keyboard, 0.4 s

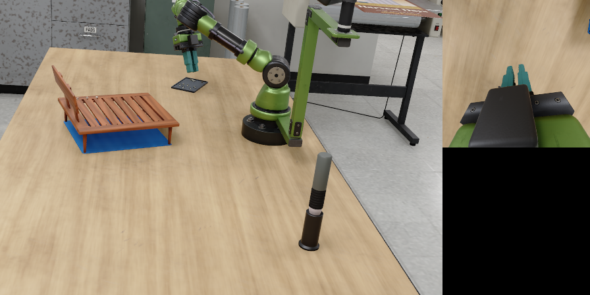R -43 629 2113, 26 90 -35, -81 0 -59, 12. Camera 748, 4 40 92, 100 -10 0

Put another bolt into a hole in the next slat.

> d2 f13 w65 k5 e15 l3
